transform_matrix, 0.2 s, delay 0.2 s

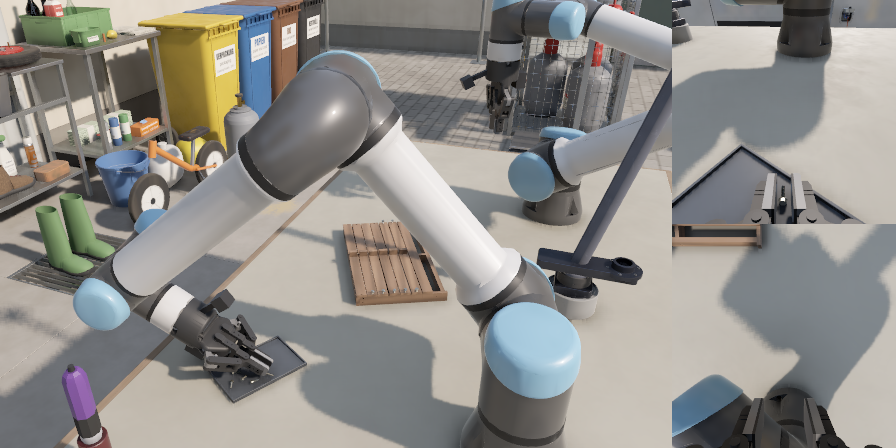R 220 -330 1023, -1 0 -100, 45 -89 0, 30. L 492 406 792, -88 -9 -47, -10 100 -1, 10. Camera 72 1046 1454, 34 -82 -47, -93 -38 -2
right matrix: 0.895 0.446 -0.007 0.220 0.446 -0.895 0.002 -0.330 -0.005 -0.005 -1.000 1.023; gripper: 0.030
left matrix: -0.466 -0.097 -0.879 0.492 -0.039 0.995 -0.089 0.406 0.884 -0.007 -0.468 0.792; gripper: 0.010

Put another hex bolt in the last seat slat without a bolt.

left matrix: -0.467 -0.097 -0.879 0.492 -0.040 0.995 -0.089 0.405 0.883 -0.006 -0.469 0.786
